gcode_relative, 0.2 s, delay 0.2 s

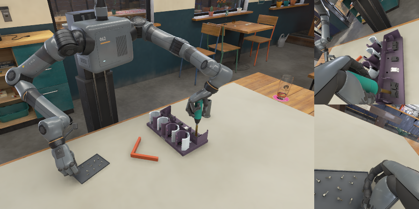R 352 -445 17, 7 25 -97, 88 -48 -6, 0, tips 18 39 107, 24 51 109, 6 44 68, -13 42 60. L 623 71 170, 16 -4 -99, 86 50 12, 28, tips 17 -25 124, 26 -71 125, 6 -68 124, -14 -43 56. Base. Camera 1042 -695 731, -57 64 -51, 75 66 -1

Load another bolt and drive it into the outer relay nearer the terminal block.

T1 G91 G1 X2.2 Y6.5 Z7.2 A2.7 B0.1 C0.0 S0.0
T2 G91 G1 X0.4 Y-0.1 Z-1.4 A0.0 B0.0 C0.0 S13.2
